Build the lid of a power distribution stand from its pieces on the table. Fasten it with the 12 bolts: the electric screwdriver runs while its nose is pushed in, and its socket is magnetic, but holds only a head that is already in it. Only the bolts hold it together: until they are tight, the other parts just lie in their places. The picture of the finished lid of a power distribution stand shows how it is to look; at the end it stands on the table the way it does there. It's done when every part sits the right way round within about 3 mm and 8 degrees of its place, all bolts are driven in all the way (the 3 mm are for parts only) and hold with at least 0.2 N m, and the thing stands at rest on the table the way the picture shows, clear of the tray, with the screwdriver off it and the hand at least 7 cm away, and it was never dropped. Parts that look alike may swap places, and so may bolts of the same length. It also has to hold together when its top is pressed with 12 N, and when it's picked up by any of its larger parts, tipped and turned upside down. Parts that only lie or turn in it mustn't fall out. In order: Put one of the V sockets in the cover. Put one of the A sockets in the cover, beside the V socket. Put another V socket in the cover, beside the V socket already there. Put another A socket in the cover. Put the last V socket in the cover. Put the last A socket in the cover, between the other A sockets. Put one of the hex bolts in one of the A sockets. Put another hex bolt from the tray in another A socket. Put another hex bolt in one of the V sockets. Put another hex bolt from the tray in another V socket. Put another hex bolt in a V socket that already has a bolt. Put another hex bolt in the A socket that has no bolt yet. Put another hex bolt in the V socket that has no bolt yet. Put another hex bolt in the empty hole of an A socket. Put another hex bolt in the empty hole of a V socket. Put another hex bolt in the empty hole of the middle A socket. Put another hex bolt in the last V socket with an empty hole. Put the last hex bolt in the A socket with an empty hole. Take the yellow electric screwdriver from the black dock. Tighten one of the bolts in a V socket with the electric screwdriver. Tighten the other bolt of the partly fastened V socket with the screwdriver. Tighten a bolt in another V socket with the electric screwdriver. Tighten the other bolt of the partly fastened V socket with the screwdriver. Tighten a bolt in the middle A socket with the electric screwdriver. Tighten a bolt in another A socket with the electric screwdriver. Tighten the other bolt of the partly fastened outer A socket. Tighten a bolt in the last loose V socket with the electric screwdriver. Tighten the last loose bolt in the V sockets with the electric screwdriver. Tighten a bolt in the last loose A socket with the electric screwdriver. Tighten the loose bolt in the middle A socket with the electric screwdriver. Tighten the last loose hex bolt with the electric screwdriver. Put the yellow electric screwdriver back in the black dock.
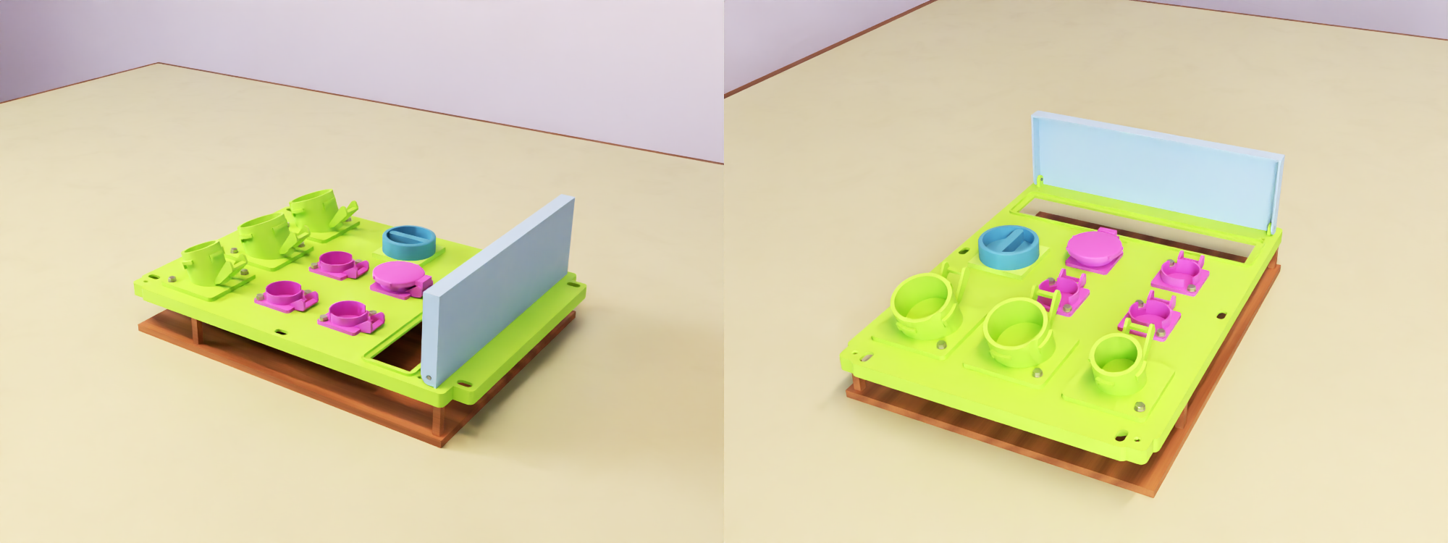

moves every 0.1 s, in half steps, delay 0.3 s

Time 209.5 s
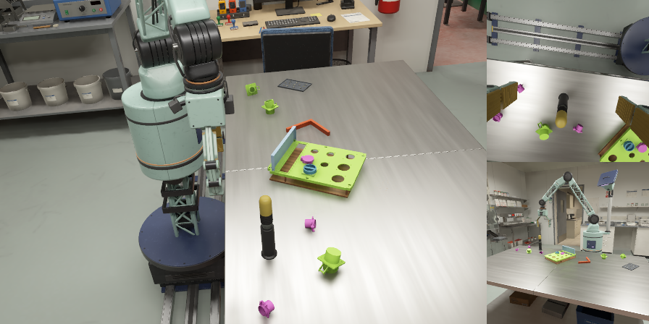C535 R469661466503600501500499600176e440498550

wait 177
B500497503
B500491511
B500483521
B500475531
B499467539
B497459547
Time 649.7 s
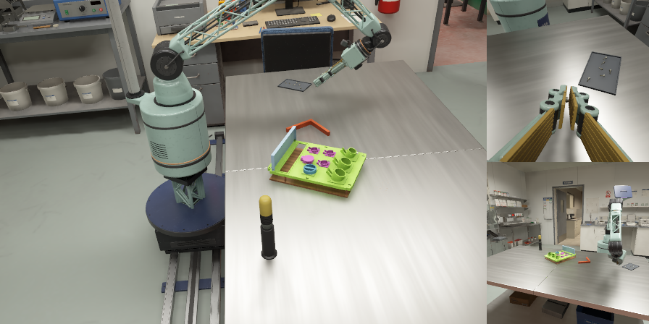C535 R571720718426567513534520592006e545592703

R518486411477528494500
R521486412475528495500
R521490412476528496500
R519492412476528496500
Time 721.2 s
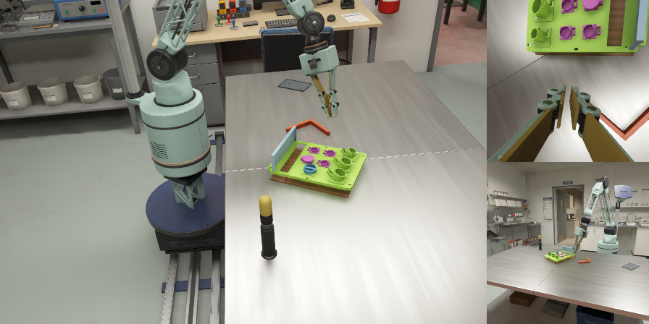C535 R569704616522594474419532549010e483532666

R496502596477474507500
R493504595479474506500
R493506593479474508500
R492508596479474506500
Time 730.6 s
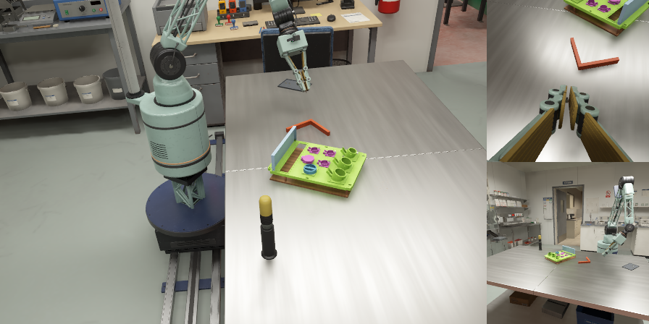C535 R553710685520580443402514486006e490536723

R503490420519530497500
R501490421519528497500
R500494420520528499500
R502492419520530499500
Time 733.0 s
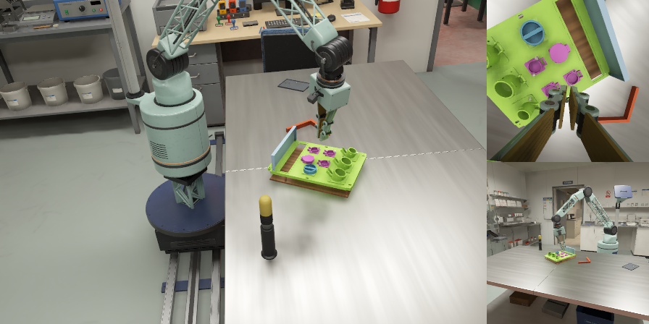C535 R555709575499596527460475588006e488555619

R499520503
R498514501
R499512498
R502510499
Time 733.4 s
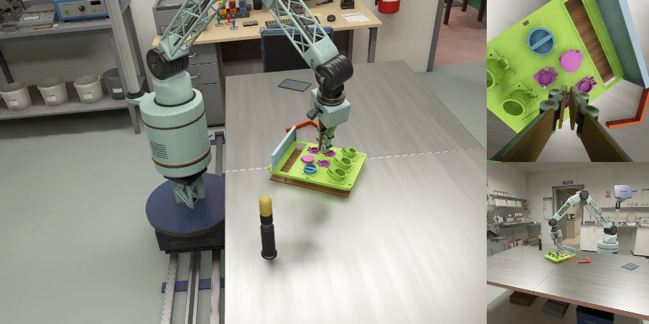C535 R555717570500596530464472589006e490562612

R502508499502500499500
R500506500
hold
hold
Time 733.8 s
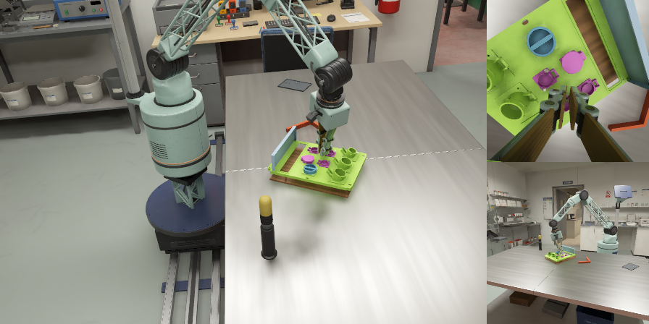C535 R555720570500596529464473590006e491562611

hold
hold
hold
hold
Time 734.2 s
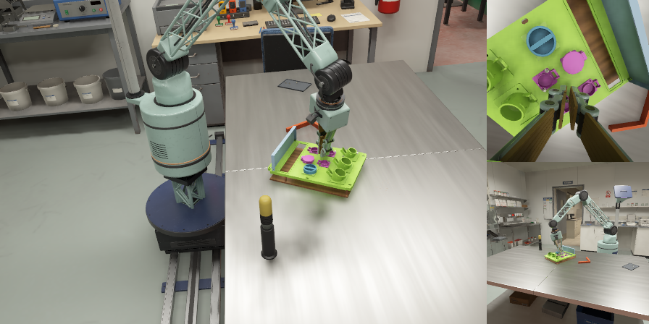C535 R554721570501596529464473589006e491563611

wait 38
R503504501
R503506501
R502506499
R500504500
hold
R498502501499502498500
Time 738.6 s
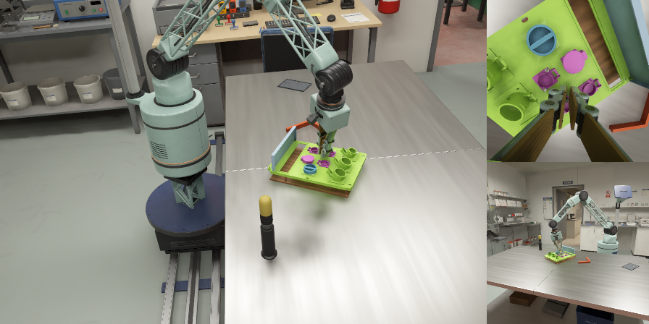C535 R555722570500596529464473589006e492563611

R500502500497502495500
R500502500496500493500
R500500500497500495500
R500500500498500496500
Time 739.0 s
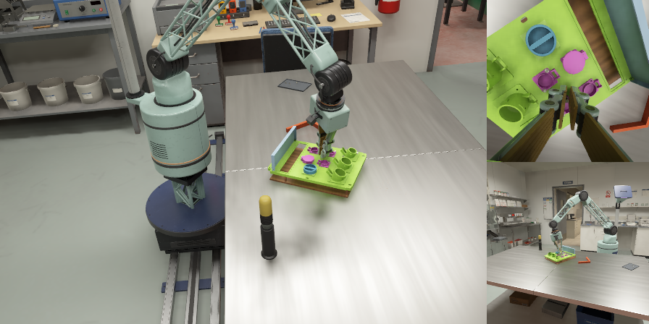C535 R555722570501596529465473590006e492564610

R500500500497502495500
R498502501498502492500
R498502501498502492500
R498504501499500494500
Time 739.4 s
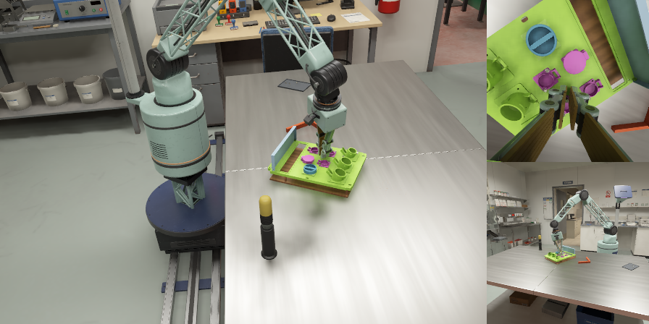C535 R555722570505596527464476590006e490561611

hold
hold
hold
hold
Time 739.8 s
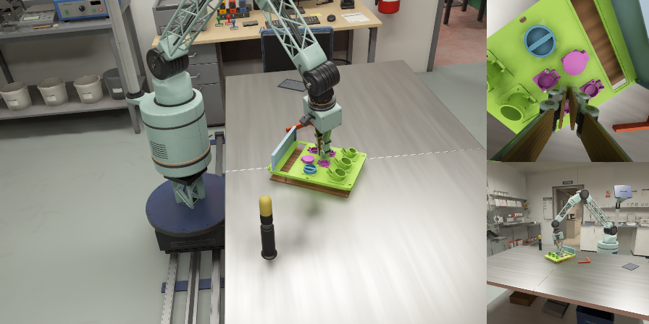C535 R554723571511596526463479591006e487559612

hold
hold
hold
hold
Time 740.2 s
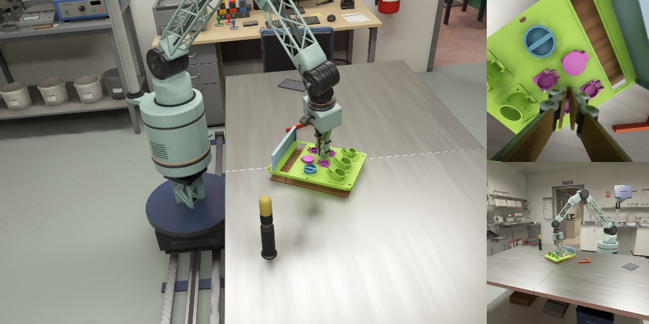C535 R554723571511596526463479591006e487559612

hold
R500500500500500500514
R500500500500500500504
hold
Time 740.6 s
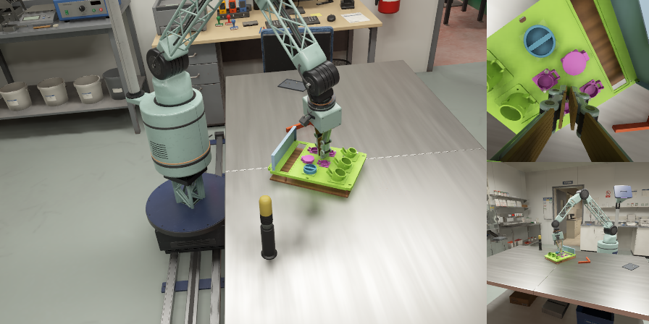C535 R554723571511596526463479591006e487559612

hold
hold
hold
hold
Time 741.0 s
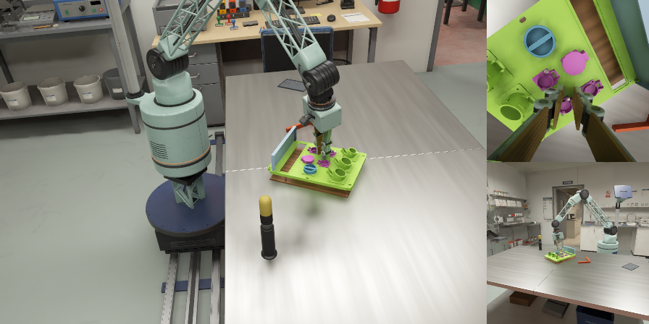C535 R554723571511596526463479591013e487559612

hold
hold
hold
hold
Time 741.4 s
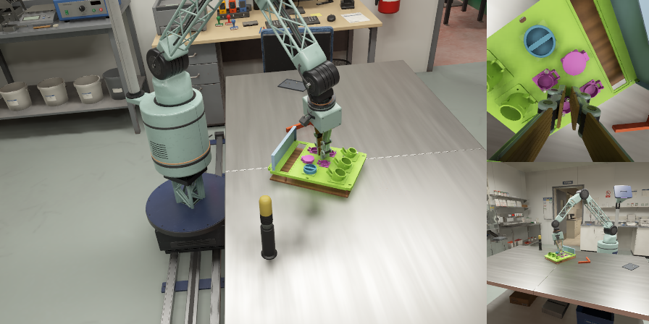C535 R554723571511596526463479591010e487559612

hold
hold
hold
hold
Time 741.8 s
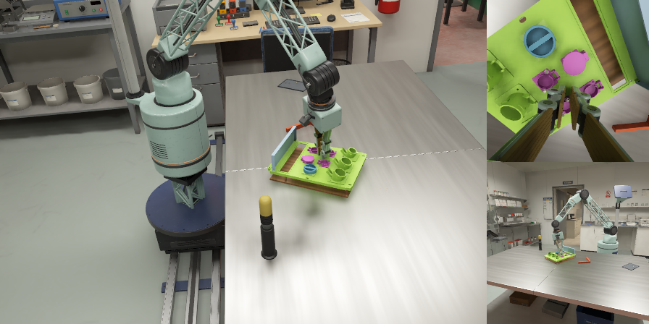C535 R554723571511596526463479591010e487559612

hold
hold
hold
hold
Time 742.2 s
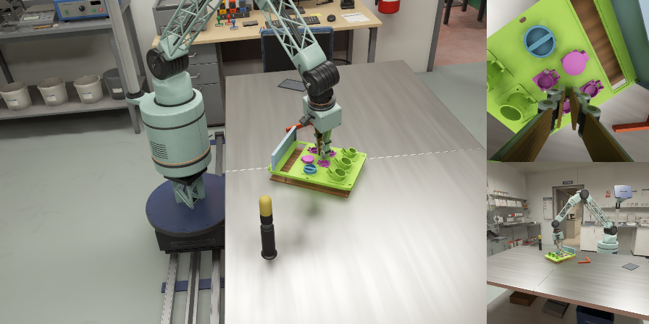C535 R554723571511596526463479591010e487559612

hold
hold
hold
hold
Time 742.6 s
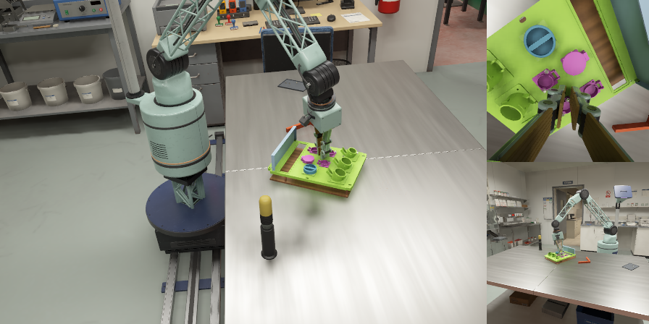C535 R554723571511596526463479591010e487559612

hold
hold
hold
hold
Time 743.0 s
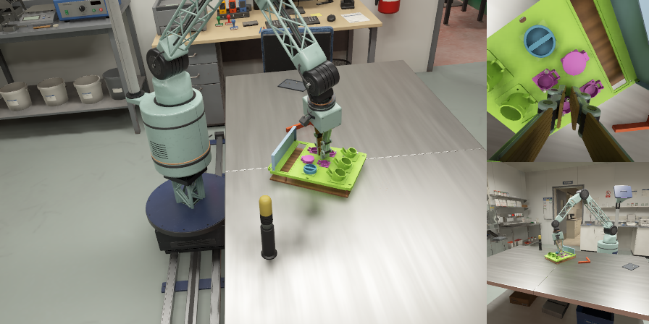C535 R554723571511596526463479591010e487559612

hold
hold
hold
hold
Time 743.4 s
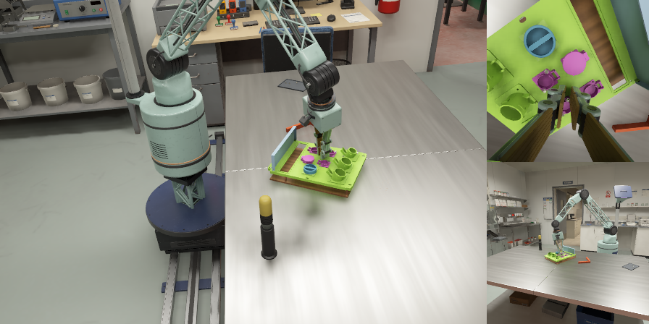C535 R554723571511596526463479591010e487559612

hold
hold
hold
hold
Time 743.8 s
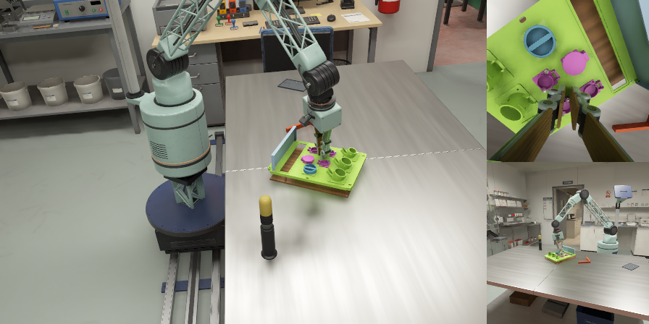C535 R554723571511596526463479591010e487559612

hold
hold
hold
hold
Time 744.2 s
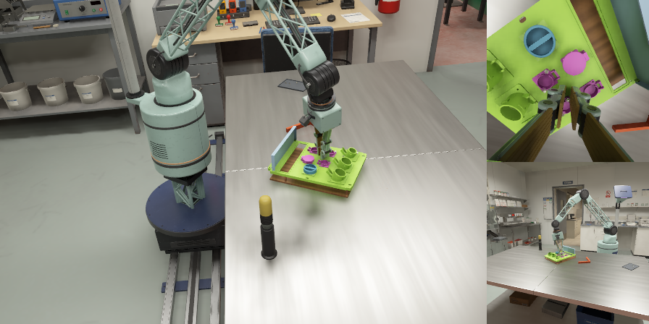C535 R554723571511596526463479591010e487559612

hold
hold
hold
hold
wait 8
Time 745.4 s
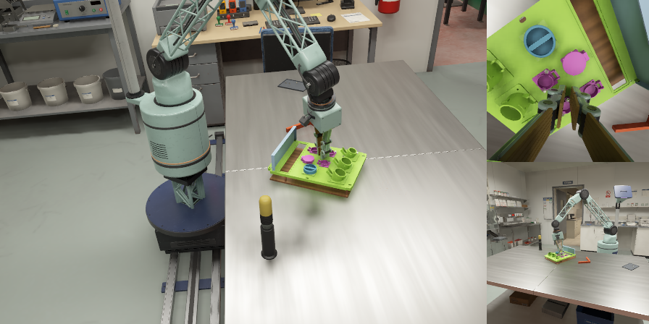C535 R554723571511596526463479591010e487559612

hold
hold
hold
hold
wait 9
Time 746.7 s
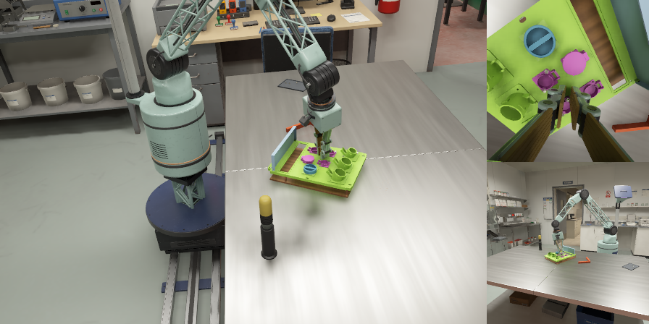C535 R554723571511596526463479591010e487559612

hold
hold
hold
hold
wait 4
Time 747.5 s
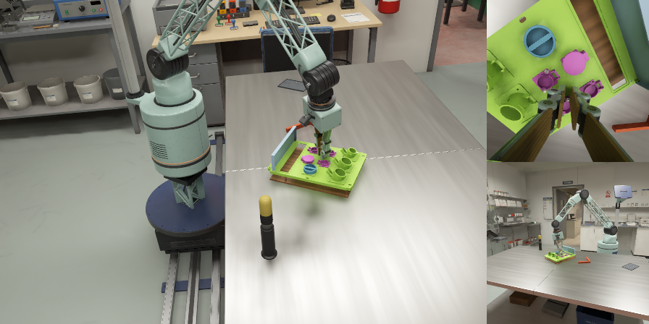C535 R554723571511596526463479591010e487559612

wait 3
R500498500
R500494500
R499486498
R498480496
R496476497
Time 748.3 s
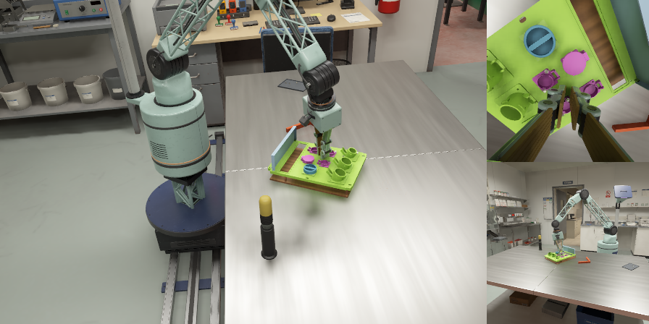C535 R554722571511596526463479591010e487559612

R496476502
R495478525496496500500
R494482561492490502500
R493486593487484504500
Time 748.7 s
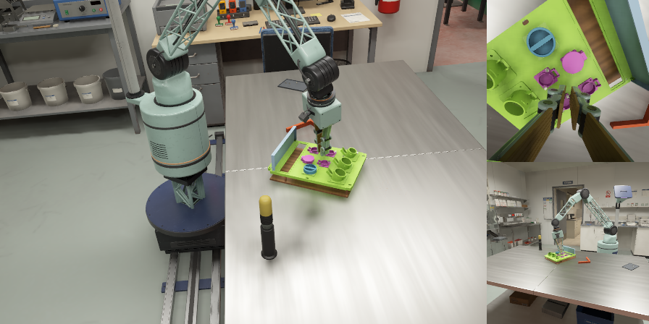C535 R554718570511596526463479591010e485557613

R491494603485482505500
R489498608483480506500
R487500609483480506500
R490500610483478506500
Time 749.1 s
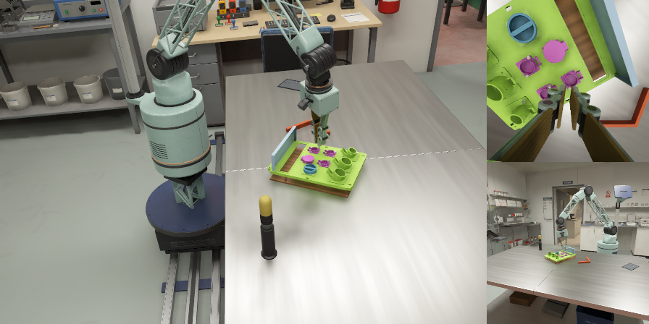C535 R553715584508598520457485589010e484550622

R490500606481478507500
R492500605481476507500
R490500606481476507500
R488502606481474507500
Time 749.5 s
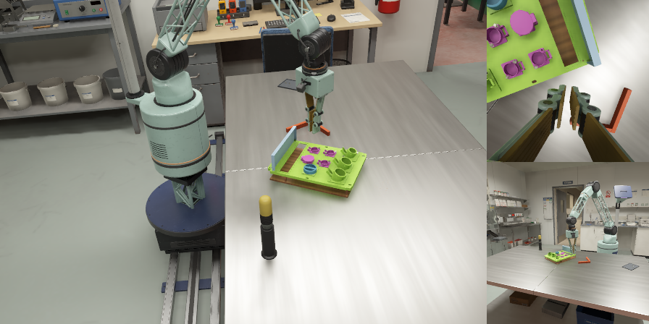C535 R550715606503600508444495583010e485541641

R490504606479474508500
R491504603479474508500
R492504600481476507500
R493506597481476507500
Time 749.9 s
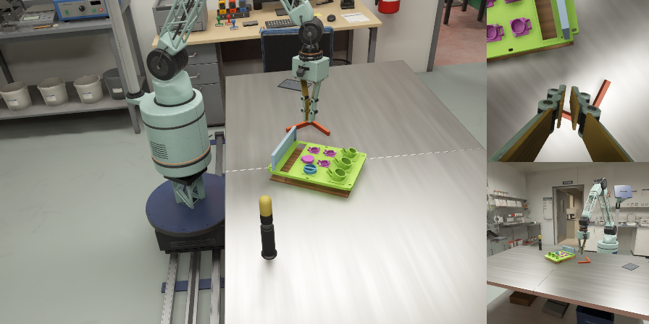C535 R549715628499600492430505571010e487535661

R492506596481476507500
R492506596481476507500
R493504593480476505500
R493504593481476507500
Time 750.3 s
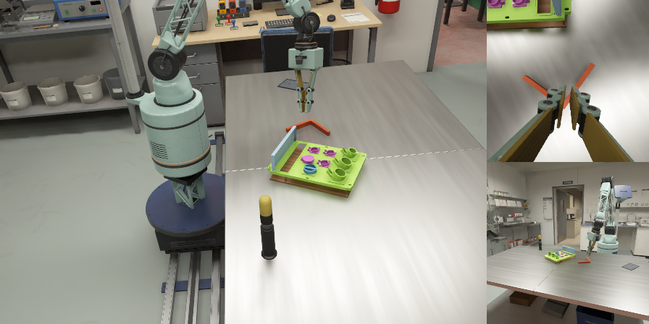C535 R547716649497597476418511556010e489534680

R493504593481476507500
R493506593483476506500
R493506593483476506500
R493508593483478506500
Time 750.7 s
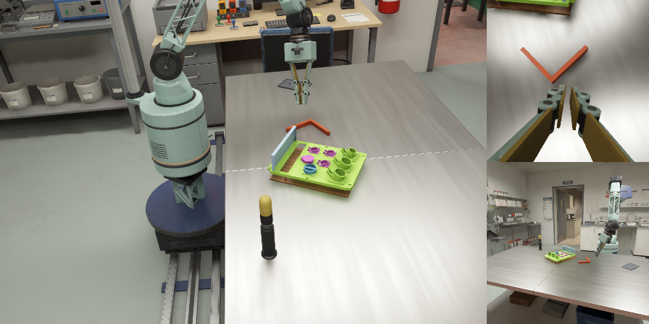C535 R546716669499592461409515539010e492535699

R493508597481478507500
R492508600481476507500
R493506604480476505500
R493506604480476505500
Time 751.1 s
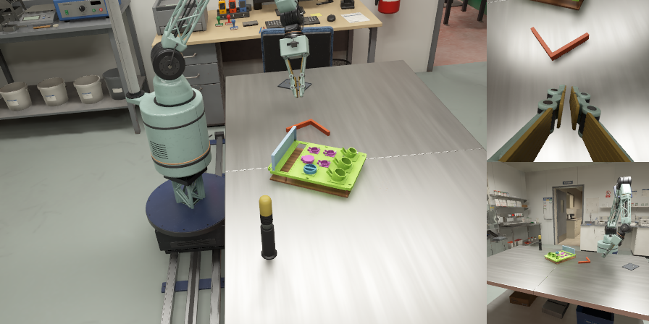C535 R545717689503586448403516520010e495538719

R495508607479476508500
R493508606481476507500
R491510607481478507500
R490508606482478504500
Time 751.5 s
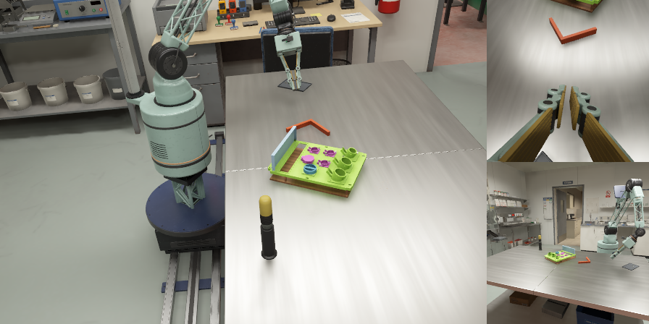C535 R544718711510577437401514500010e495545743

R490512606482480504500
R490512606485480505500
R493518602487482504500
R491518594488486504500
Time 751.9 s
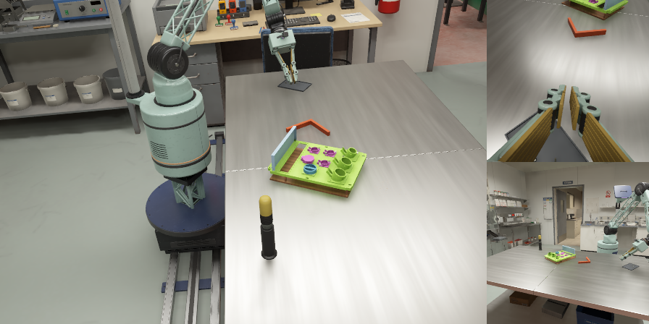C535 R542720734518568429402508483010e492554766

R494524570492490502500
R496528538496494502500
R499530512498496501500
R501522502
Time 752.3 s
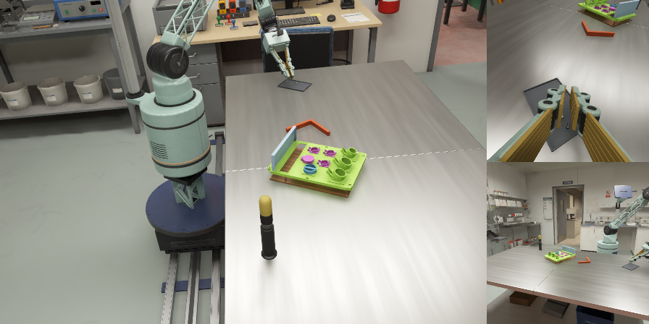C535 R540723755525561425404503471010e487564785

R502516499
R501512497503500501500
R502510499
R500506500
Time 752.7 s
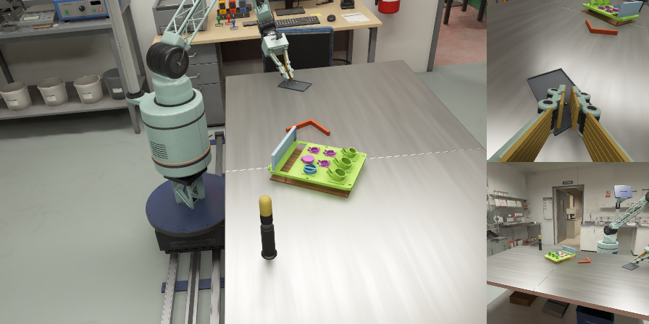C535 R540728758527559424405502469010e487571792

R500506500
R500506500
R502506499
R500504500
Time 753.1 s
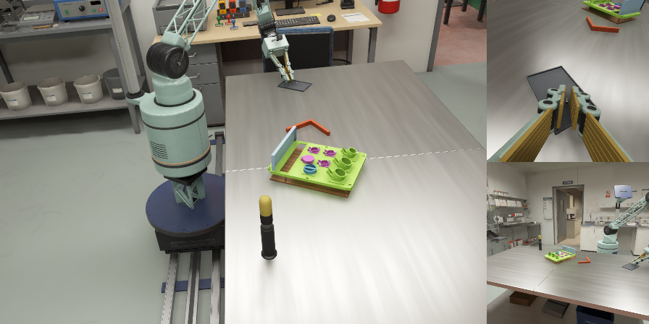C535 R540730757526560424405502469010e488572792

R500504500
R500502500
hold
hold
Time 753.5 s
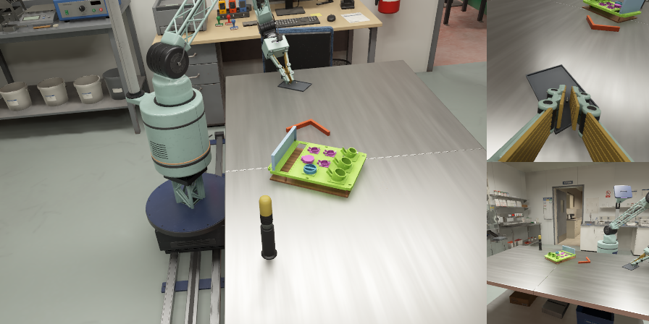C535 R540731757526560424405502469010e488572792

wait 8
R500500500500500500495
R500500500500500500495
R500500500500500500493
hold
hold
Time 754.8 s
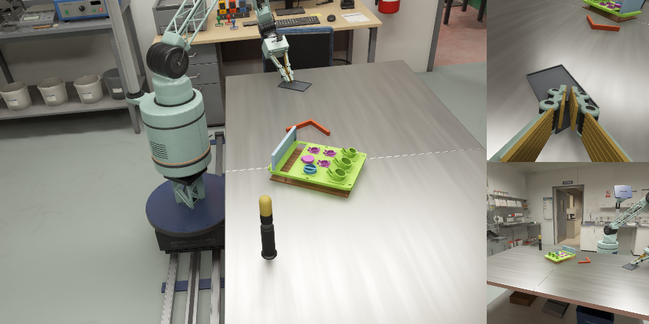C535 R540731757526560424405502469006e489573792

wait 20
R500496500
R500492500
R500486500
R499482498
R499474476503504501500
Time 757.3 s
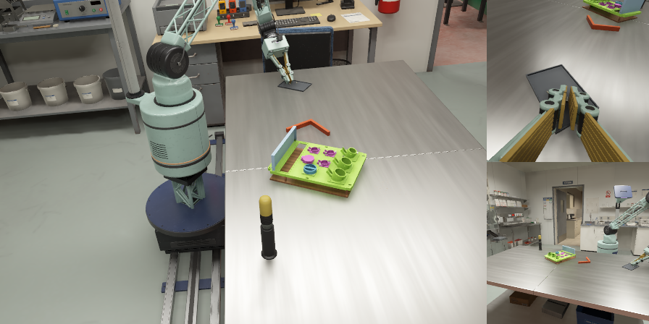C535 R540731757526560424405502469006e488572792

R501468448504510504500
R503468420509518509500
R505472406510524511500
R508476395512528512500
